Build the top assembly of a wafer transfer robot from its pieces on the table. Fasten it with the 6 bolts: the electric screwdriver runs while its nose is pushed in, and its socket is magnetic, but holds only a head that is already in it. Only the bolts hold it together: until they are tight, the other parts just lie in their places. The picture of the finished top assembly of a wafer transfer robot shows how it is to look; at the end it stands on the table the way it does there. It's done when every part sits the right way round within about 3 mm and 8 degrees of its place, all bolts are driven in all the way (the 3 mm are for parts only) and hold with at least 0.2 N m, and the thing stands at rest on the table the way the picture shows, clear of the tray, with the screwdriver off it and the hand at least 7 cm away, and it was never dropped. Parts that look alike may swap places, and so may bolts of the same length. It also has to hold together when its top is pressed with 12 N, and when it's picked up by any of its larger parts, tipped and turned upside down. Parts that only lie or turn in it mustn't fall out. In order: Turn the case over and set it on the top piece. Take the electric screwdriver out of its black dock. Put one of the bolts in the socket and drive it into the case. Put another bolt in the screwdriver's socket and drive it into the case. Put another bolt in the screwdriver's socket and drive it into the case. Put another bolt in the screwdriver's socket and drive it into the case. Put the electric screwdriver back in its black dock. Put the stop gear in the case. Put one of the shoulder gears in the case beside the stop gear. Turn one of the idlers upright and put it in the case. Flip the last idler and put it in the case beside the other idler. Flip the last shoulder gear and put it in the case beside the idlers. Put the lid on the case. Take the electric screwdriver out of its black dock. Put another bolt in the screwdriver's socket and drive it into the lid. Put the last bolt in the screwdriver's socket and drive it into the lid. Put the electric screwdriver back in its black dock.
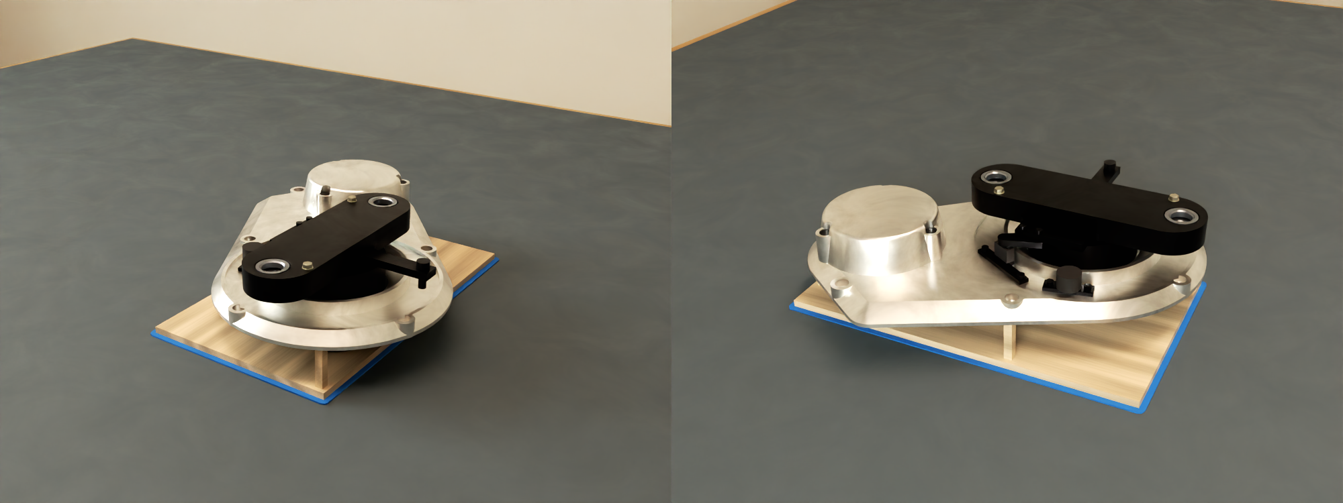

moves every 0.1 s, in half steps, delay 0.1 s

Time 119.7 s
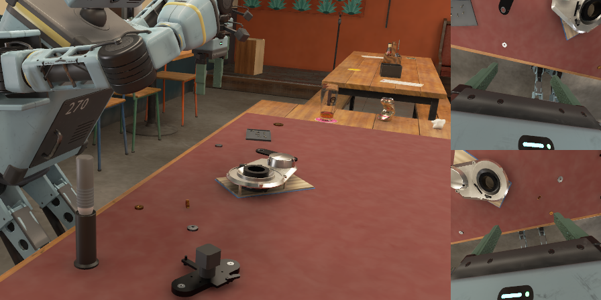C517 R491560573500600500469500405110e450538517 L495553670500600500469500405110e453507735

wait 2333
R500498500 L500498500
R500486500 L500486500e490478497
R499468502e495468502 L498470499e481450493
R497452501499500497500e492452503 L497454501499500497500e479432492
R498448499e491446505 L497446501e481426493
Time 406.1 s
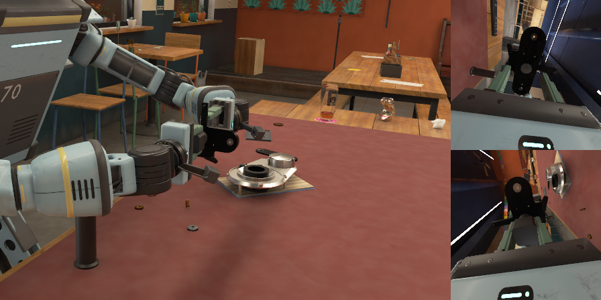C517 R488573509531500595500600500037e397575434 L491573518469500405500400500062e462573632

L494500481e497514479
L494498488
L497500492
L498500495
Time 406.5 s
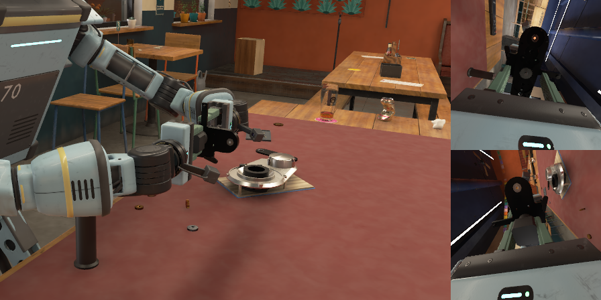C517 R488573509531500595500600500037e397575434 L489573513468500405500400500062e461576627

hold
hold
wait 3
L498500499500500500474
hold
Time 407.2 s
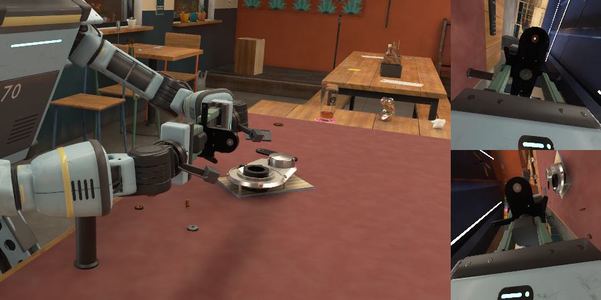C517 R488573509531500595500600500037e397575434 L489573513468500405500400500062e461576627

hold
hold
L500498500
hold
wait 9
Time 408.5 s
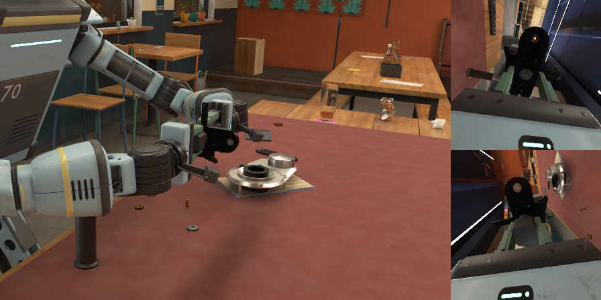C517 R488573509532500595500600500037e397575434 L489573513468500405500400500048e461576627

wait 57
R499500502500500500523
hold
R500502500
hold
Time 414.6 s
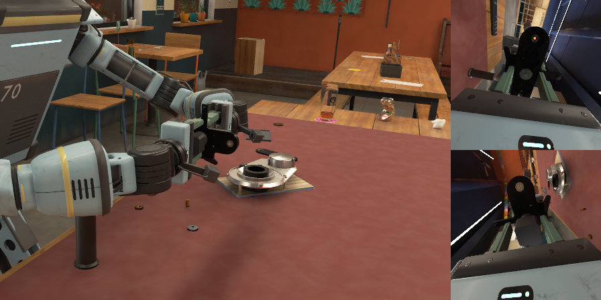C517 R488573509532500595500600500060e397575434 L489573513468501405500400499048e461576627

R498502495
R492500480e489512499
R486500460
R480502441
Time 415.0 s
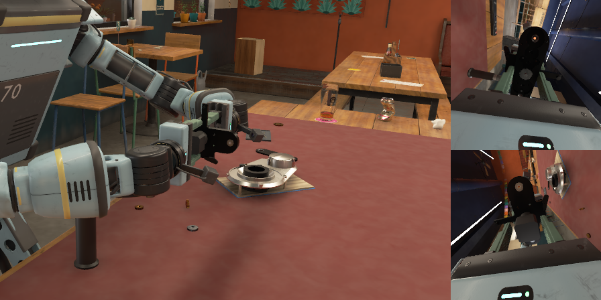C517 R487573506532500595500600500060e396576434 L489573513468501405500400499048e461576627

R476498431 L500496504500500500500
R474498425e466500479 L508500520508500502500
R476496431e471506486 L517500539521500503500
R480500446 L525502559533498505500
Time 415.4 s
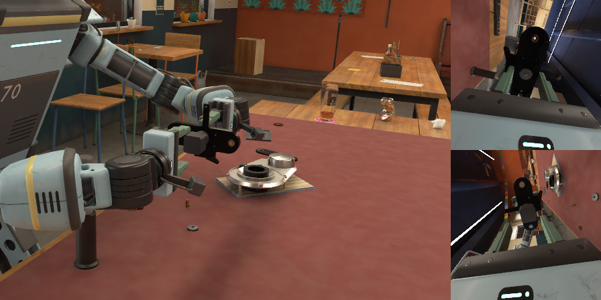C517 R481572489532500595500600500060e387577429 L491574517468509406501400490048e463572631

R486502464 L530504572539496506500
R493502483 L533502578541494507500
R498502495 L533504578544494506500
L535506579545492504500e508432535
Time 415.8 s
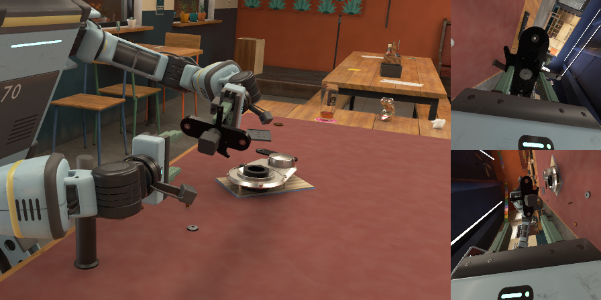C517 R479573484532500595500600500060e385576427 L497575531470535411506408462048e465561639

L536508582545490504500
L534510581545488504500
L532514580543488503500
L534516581542486500500
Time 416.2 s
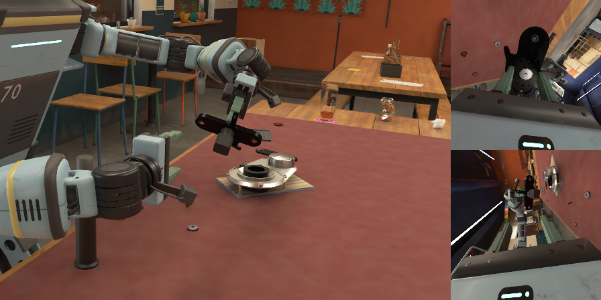C517 R479573484532500595500600500060e385577427 L505578549475563427513427433048e466548646

L536520582543484499500e498460513
L536522582543484499500
L536524582543484499500
L534530581542482496500
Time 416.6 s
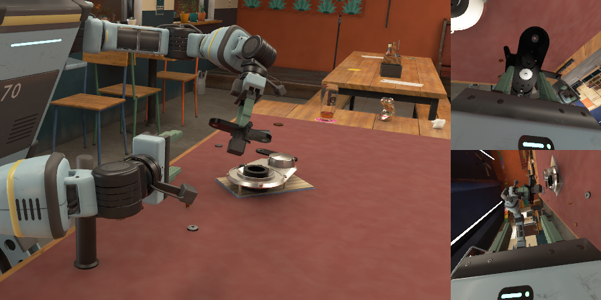C517 R479573484532500595500600500060e385576427 L512583567483585449522453414048e466539648

L534528581543480494500
L534528581541480493500e502480501
L534530581542480491500
L534530581541480489500
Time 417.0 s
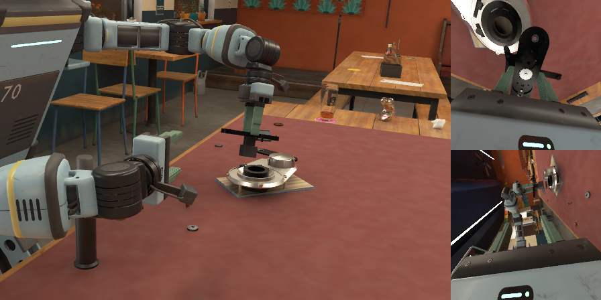C517 R479573484532500595500600500060e385577427 L520590586493597478534481408048e466535649

L531528568536482491500
L519534547523488493500
L509534522511496496500
L502528510
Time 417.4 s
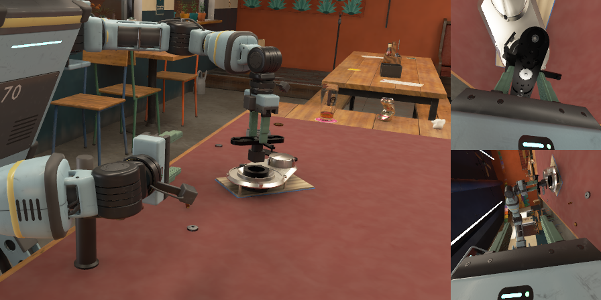C517 R479573484532500595500600500060e385577427 L525598598500600499544499410048e466535648

L499516502
L500504500
hold
hold
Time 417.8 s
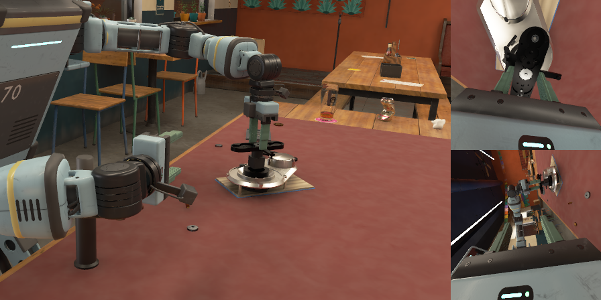C517 R479573484532500595500600500060e385577427 L526601599500600500544500410048e466537648

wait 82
L498498499
L499500497
L500500500
L500500500
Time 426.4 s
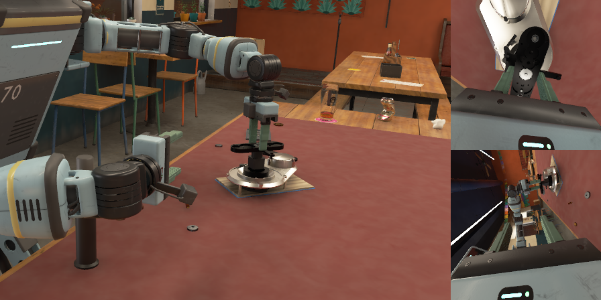C517 R479573484532500595500600500060e385577427 L526602599500600500544500410048e466537648

L500500500
L501500498
L501502498
L500504500e501494498
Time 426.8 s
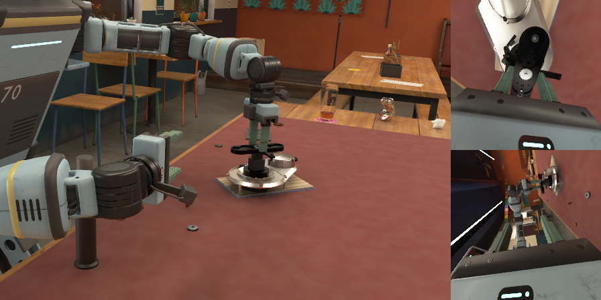C517 R479573484532500595500600500060e385577427 L526603599500600500544500410048e467538647

L500506500
L500504500
L498508499
L500506500
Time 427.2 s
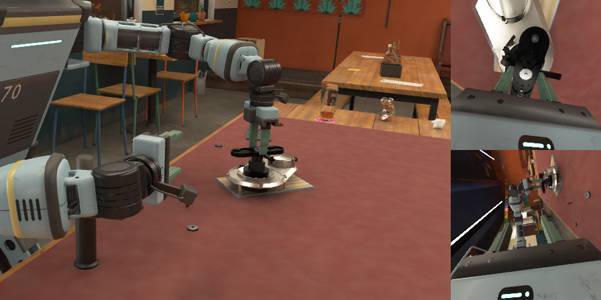C517 R479573484532500595500600500060e385577427 L526605599500600500544500410048e467538647

L500506500
L500506500
L498506499
L497506501
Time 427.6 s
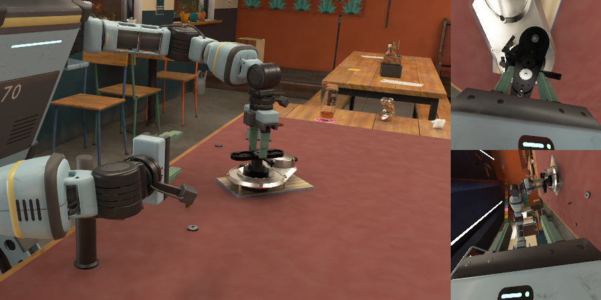C517 R479573484532500595500600500060e385577427 L526608599500600500544500410048e467539647

L497506501
L500506500
L500506500
L500506500
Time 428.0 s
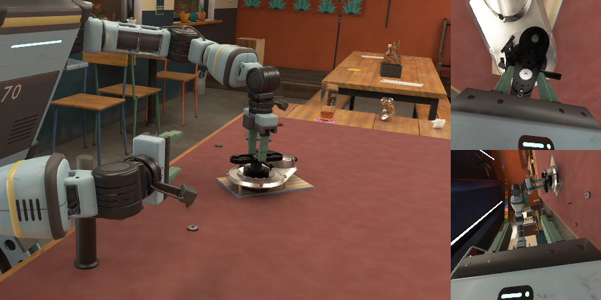C517 R479573484532500595500600500060e385577427 L526610599500600500544500410048e467540647

L500506500
L498506499
L498506499
L500506500
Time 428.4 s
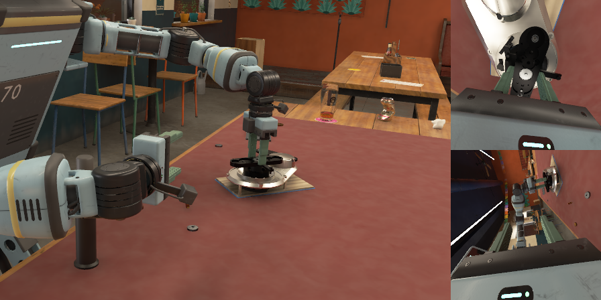C517 R479573484532500595500600500060e385577427 L526612599500600500544500410048e467541646

L500506500
L500506500
L500506500
L500506500
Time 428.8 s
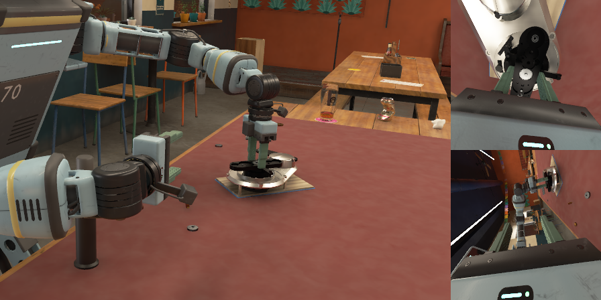C517 R479573484532500595500600500060e385577427 L526615599500600500544500410048e467542646

L500506500
L500504500
hold
hold
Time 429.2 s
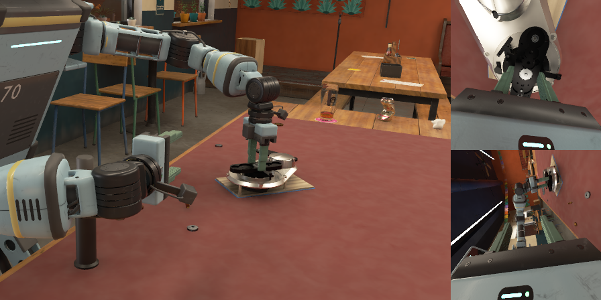C517 R479573484532500595500600500060e385577427 L526616599500600500544500410048e467543645

L498502499
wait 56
L498502499500500500514
L498502499500500500512
hold
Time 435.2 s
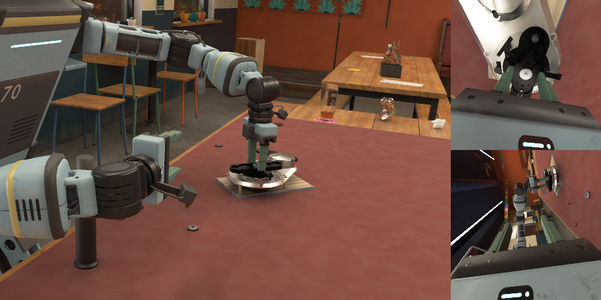C517 R479573484532500595500600500060e385577427 L526616599500600500544500410060e467543645

hold
hold
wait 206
R496498500494500504500
R486496502486500511500
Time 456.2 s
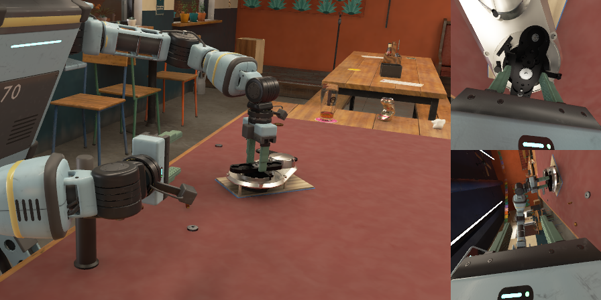C517 R479573484532502595499600498060e385576427 L526616599500600500544500410060e467543645

R476494504473500518500
R463490502462502528500
R454488502452506535500
R451488501449506536500
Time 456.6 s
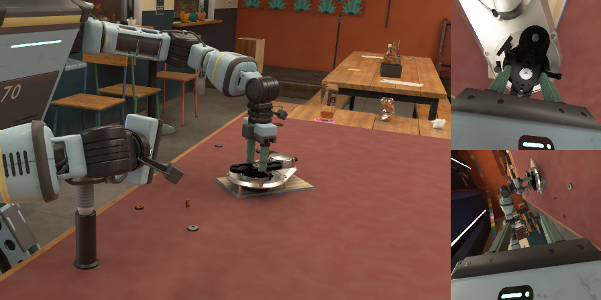C517 R473571485530528591482596477060e382567420 L526616599500600500544500410060e467543645

R450488498449508536500
R448490497449510536500
R446490496448514535500
R446492496447516532500e518434495
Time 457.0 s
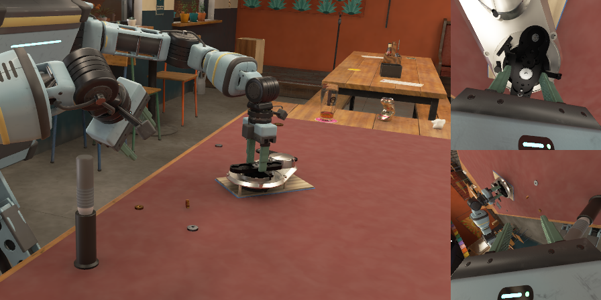C517 R461569484523567570457572446060e380550414 L526616599500600500544500410060e467543645

R444494495448516530500
R443496494448516530500
R443498494447518527500
R443498494446518525500
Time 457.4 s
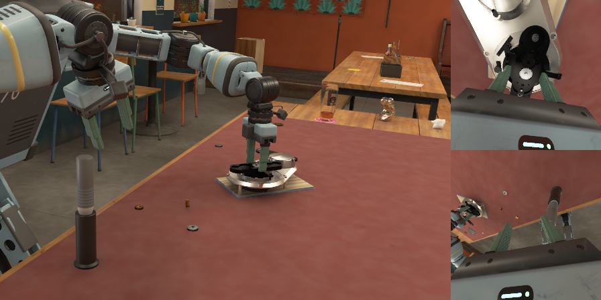C517 R447567483511595530434529430060e387535415 L526616599500600500544500410060e467543645

R449504495452516521500
R461514497464512516500
R475522497478508509500
R489524499491504505500
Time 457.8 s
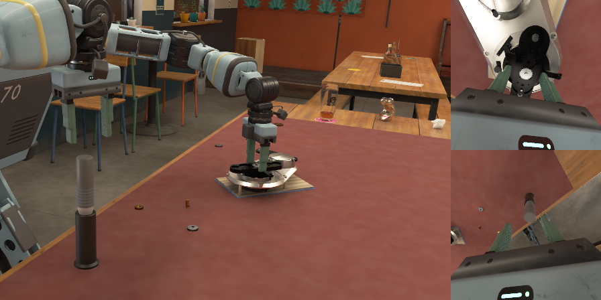C517 R438570482501600501425501433060e395530419 L526616599500600500544500410060e467543645

R496520503
R499510502e498498499
hold
R500500500
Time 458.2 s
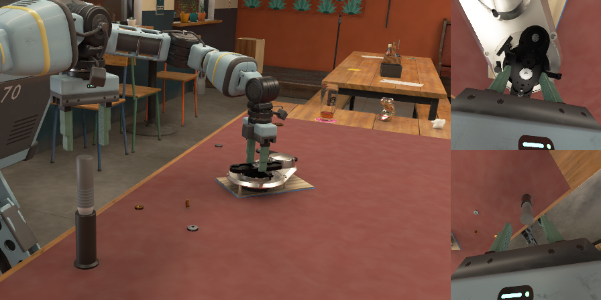C517 R438572482500600500425500434060e395530419 L526616599500600500544500410060e467543645

hold
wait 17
R500506500
R498512499
R497524501
